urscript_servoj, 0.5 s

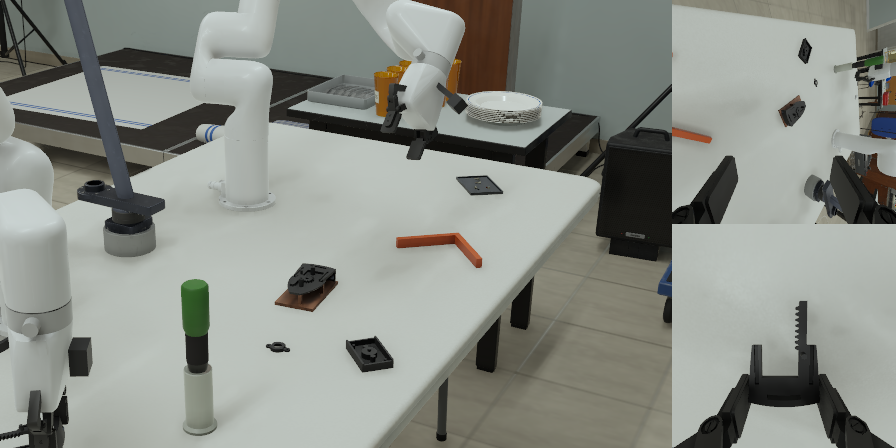R joints 76 -24 -117 128 -32 46 129, 397 -640 82, -2 0 -100, -53 85 1, 65. L joints 74 -36 -75 134 12 55 -20, 465 247 230, 0 -71 -71, -26 -68 69, 89. Camera 1198 -1410 786, -43 82 -37, 88 47 2
servoj([1.3321, -0.4201, -2.0419, 2.2325, -0.5536, 0.8060, 2.2467]) # right
rq_move(70) # right
servoj([1.2896, -0.6294, -1.3126, 2.3432, 0.2175, 0.9686, -0.3567]) # left
rq_move(0) # left

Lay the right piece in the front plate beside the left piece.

servoj([1.5754, -0.5969, -1.9684, 2.0454, -0.6437, 0.9902, 1.9307]) # right
rq_move(96) # right
servoj([1.2884, -0.6292, -1.3115, 2.3437, 0.2173, 0.9683, -0.3566]) # left
